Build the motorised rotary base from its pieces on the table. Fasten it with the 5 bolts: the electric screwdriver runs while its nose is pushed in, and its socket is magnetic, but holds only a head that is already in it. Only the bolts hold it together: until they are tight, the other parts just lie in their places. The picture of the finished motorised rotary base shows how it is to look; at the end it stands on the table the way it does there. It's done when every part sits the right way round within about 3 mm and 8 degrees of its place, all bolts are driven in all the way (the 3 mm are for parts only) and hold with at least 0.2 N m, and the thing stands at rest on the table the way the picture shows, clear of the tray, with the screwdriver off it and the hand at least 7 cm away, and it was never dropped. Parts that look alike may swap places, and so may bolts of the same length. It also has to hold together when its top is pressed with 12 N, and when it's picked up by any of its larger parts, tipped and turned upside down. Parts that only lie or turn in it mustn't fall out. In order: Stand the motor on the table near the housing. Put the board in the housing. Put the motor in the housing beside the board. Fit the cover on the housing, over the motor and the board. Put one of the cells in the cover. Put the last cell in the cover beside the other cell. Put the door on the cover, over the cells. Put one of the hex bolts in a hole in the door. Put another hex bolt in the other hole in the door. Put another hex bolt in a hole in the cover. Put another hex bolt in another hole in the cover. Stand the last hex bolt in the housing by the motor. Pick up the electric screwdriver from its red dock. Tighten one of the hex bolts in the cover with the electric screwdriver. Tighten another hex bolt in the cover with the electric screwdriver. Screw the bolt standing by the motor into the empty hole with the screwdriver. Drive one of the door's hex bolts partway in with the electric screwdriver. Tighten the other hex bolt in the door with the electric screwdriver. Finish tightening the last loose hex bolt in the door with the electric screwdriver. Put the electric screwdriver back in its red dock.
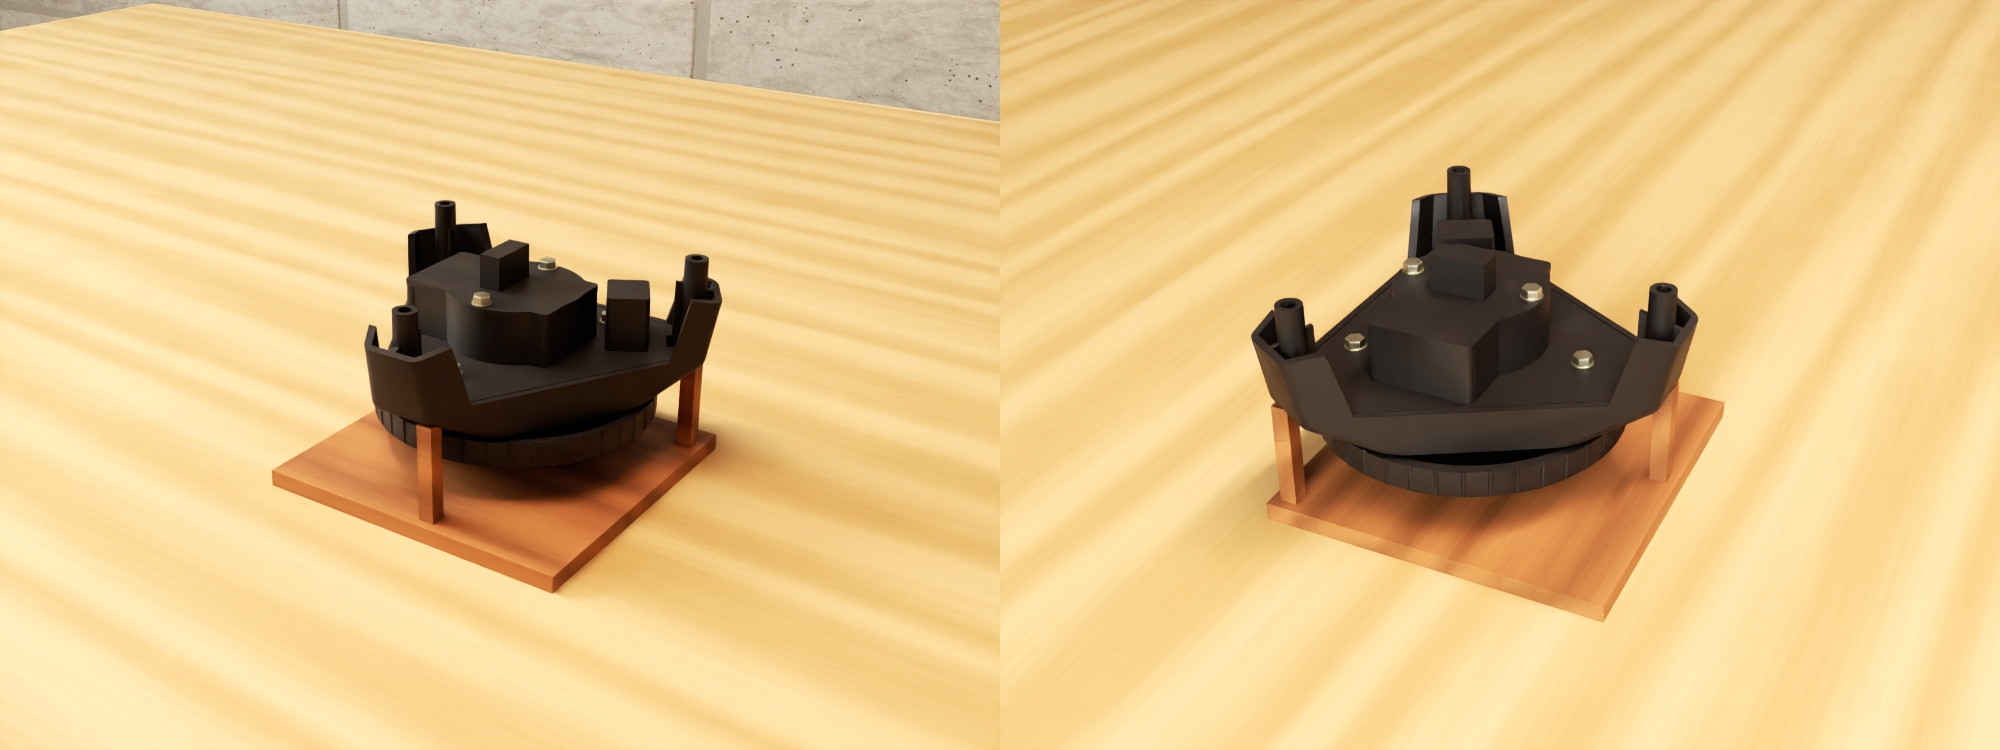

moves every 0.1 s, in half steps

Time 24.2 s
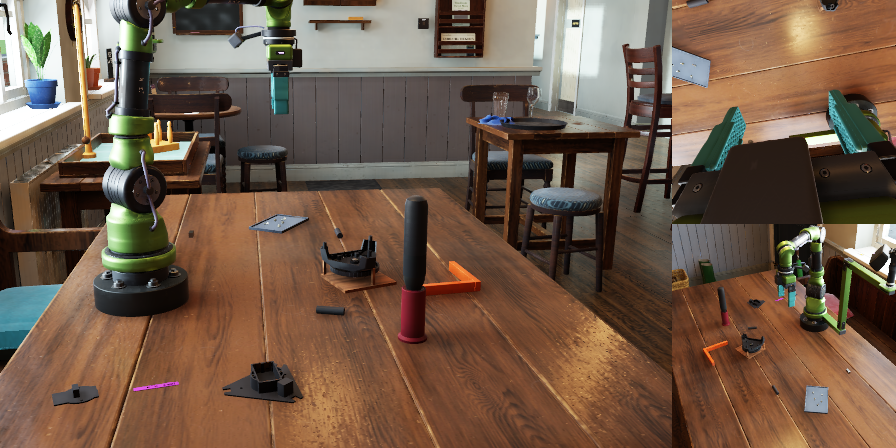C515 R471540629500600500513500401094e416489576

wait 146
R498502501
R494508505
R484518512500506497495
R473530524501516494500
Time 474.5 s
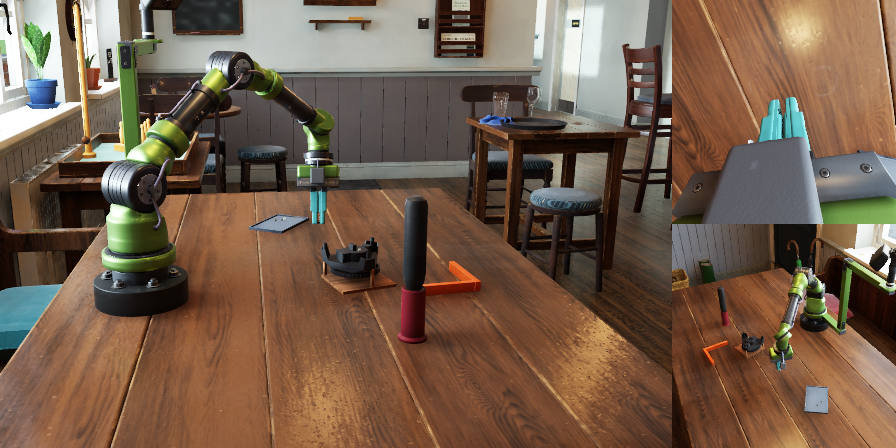C515 R492607657501596471400501502006e448518618

R548482415482488499500
R549482412482488499500
R548482415483490498500
R550482414483490498500e513488475
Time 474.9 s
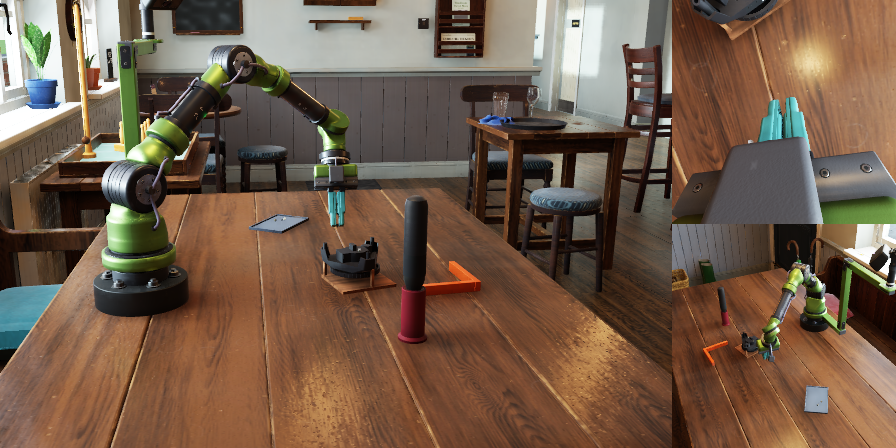C515 R502603638504591459400502493006e450515613

R550482414483488498500
R548482415483488498500
R548480418482488496500
R544482426485490497500
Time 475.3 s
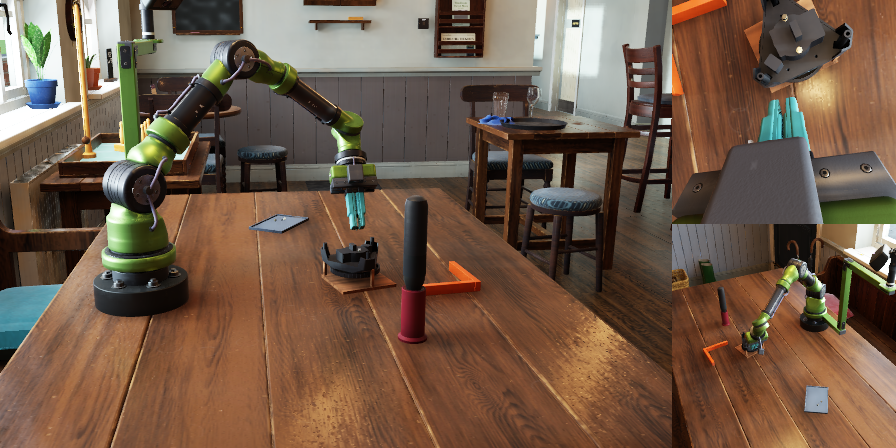C515 R513599619510585448401502484006e452513608

R537486436490494497500
R526490455493496498500
R515494473
R506496488
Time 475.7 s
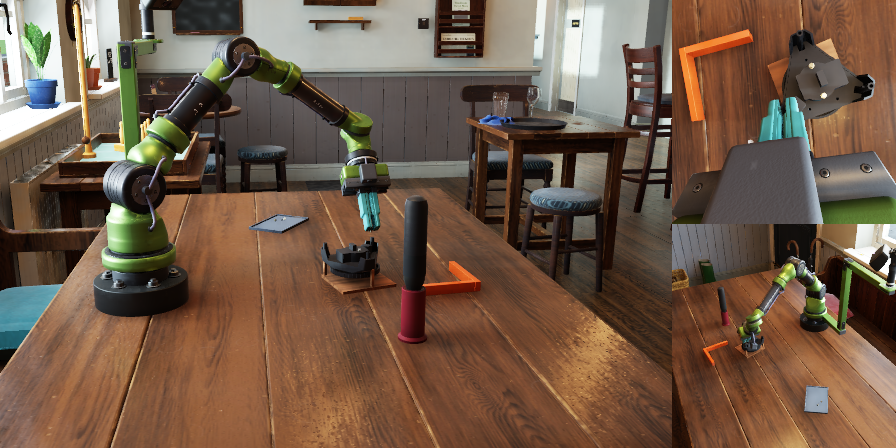C515 R519597608514582444402503480006e453511606

hold
hold
hold
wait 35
R500500500497500500500
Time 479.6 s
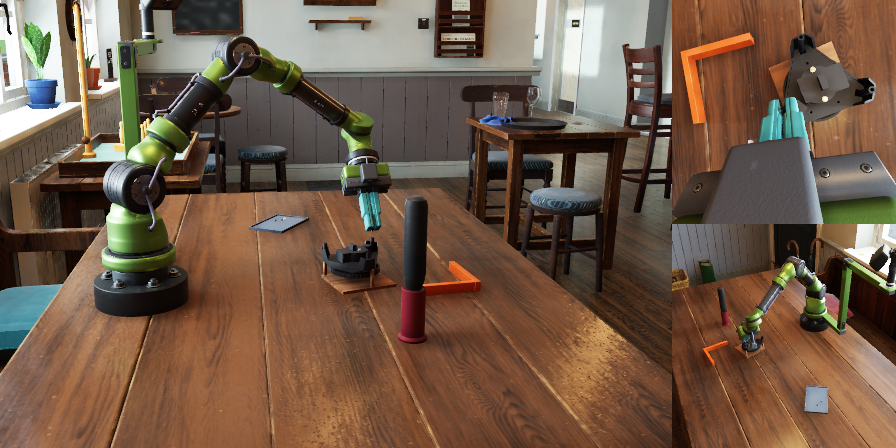C515 R519596608514581444402503480006e453511605

R501502502492500499500
R501502502485500497500
R500502503478500494500
R500502503474500495500
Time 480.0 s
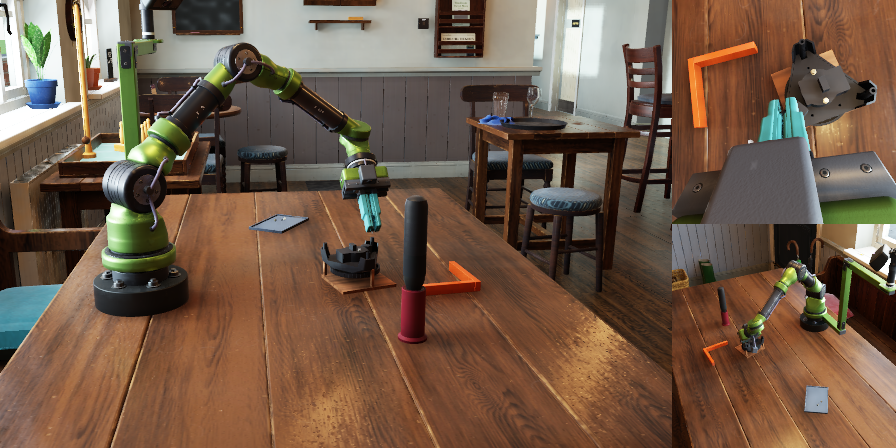C515 R519597608516573433402503480006e453515610

R500504503474500495500
R500504503478500494500
R500506503486500498500
R500506500494500499500
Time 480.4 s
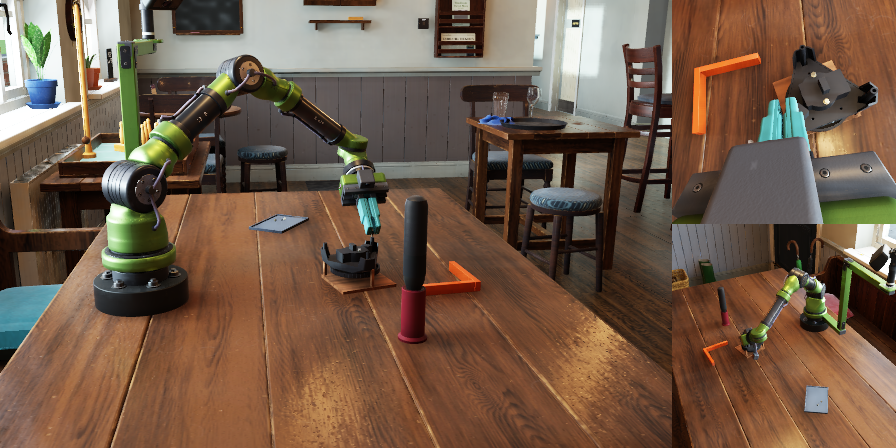C515 R519598609517562424402502479006e453521617

R500504497
R500504497
R501504494498500501500
R501504494497500500500
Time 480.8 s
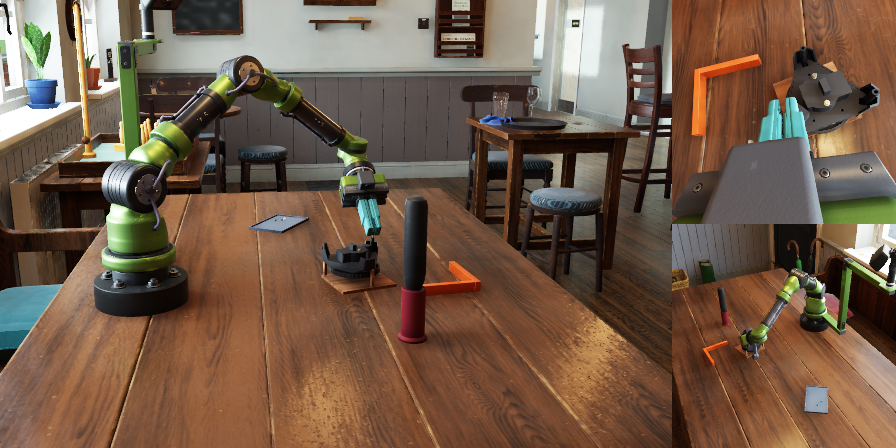C515 R520598608518562423402502479006e454521617

R500502497494500499500
R499502498489500499500
R500502500488500497500
R500500500488500497500
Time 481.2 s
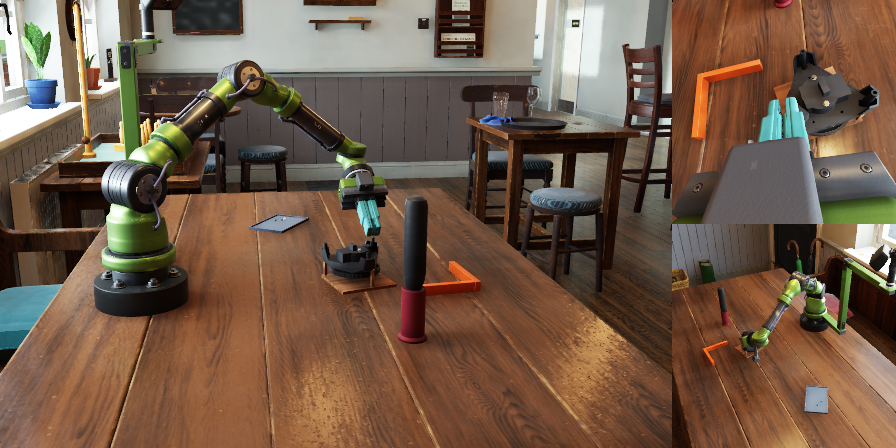C515 R520598608519555419402503479006e453524619

R500500500488500497500
R500500500488500497500
R501500502488500497500
R501500502488500497500
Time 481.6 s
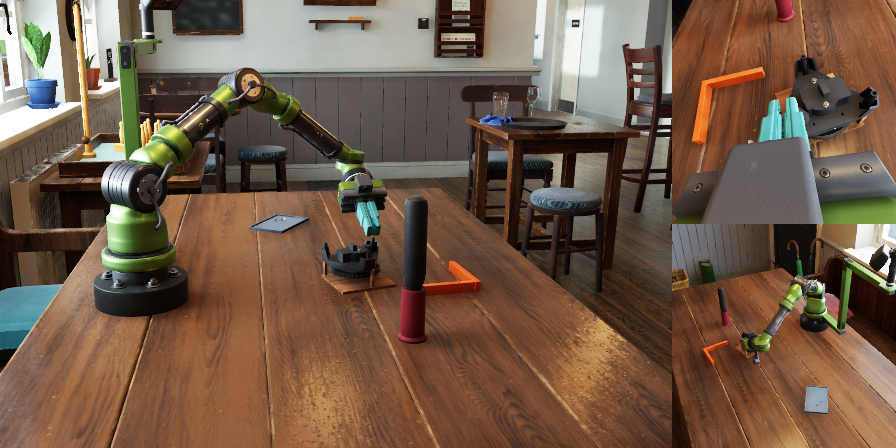C515 R520598608520547414402503479006e453528623

R501500502488498497500
R500500500488500497500
R500500500489500499500
R500500500489500499500
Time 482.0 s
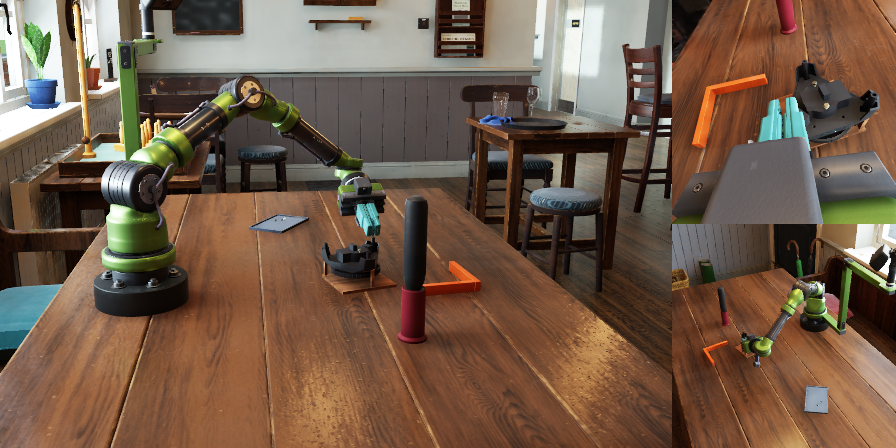C515 R520598609521539410402502478006e452532626

R498502501488500497500
R500502500490500497500
R500502500
R500502500
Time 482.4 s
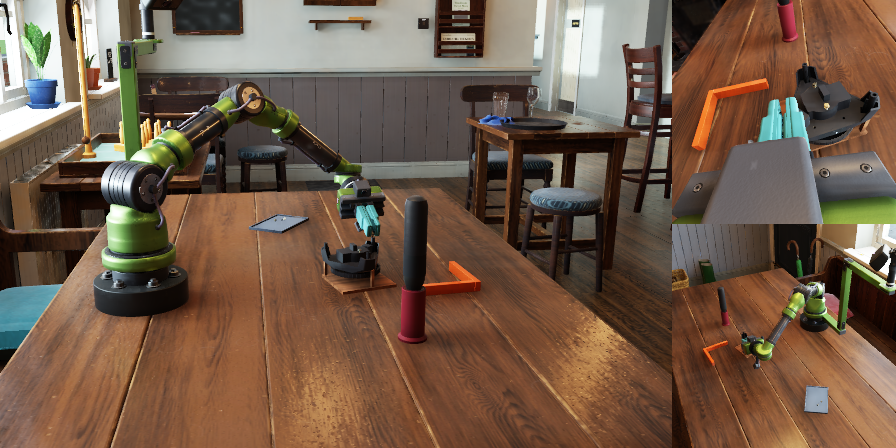C515 R520598609522533408402503478006e452535628

hold
hold
R500502500
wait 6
R500502500500500500505
